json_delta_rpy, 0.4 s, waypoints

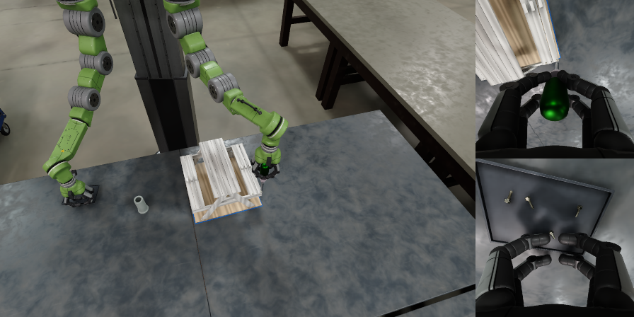R 553 -301 762, 5 1 -100, -27 96 0, 10, tips 19 -13 130, 18 13 131, -18 13 131, -18 -13 131. L 566 512 1012, 2 -5 -100, 0 100 -5, 7, tips 21 10 142, 18 -13 143, -18 -9 142, -18 13 143. Base. Camera 1208 404 1909, -62 1 -78, 0 100 0

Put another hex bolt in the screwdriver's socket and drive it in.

{"right": {"position": {"x": 0.0, "y": 0.5, "z": -4.7}, "grip": 0.09, "thumb": {"thumb_x": 0.0, "thumb_y": -0.6, "thumb_z": 0.9}, "index": {"index_x": 0.0, "index_y": -0.1, "index_z": 0.1}, "middle": {"middle_x": 0.0, "middle_y": -0.1, "middle_z": 0.1}, "ring": {"ring_x": 0.0, "ring_y": 0.1, "ring_z": 0.1}}, "left": {"position": {"x": -0.4, "y": 0.0, "z": 1.2}, "grip": 0.00, "thumb": {"thumb_x": -3.5, "thumb_y": -14.1, "thumb_z": -7.6}, "index": {"index_x": 0.0, "index_y": 27.7, "index_z": -15.4}, "middle": {"middle_x": 0.0, "middle_y": 22.0, "middle_z": -14.1}, "ring": {"ring_x": 0.0, "ring_y": -27.7, "ring_z": -15.6}}, "base": {"forward": 0.0, "left": 0.1, "turn_left": 0.0}}
